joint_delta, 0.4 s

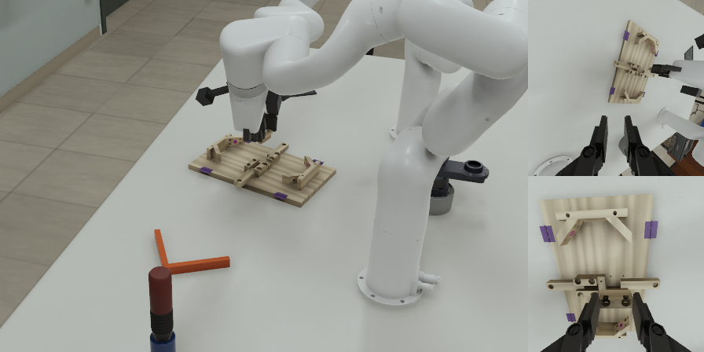R joints 39 4 -2 134 2 41 54, 408 -61 109, 0 3 -100, -32 -95 -3, 43. L joints 12 -32 -7 149 30 63 -8, 368 206 239, 1 -50 -86, 0 -86 50, 22. Camera 65 1464 896, 19 -84 -51, -97 -24 4

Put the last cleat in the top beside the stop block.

R502537502502485471498491 L438476623483283537647500
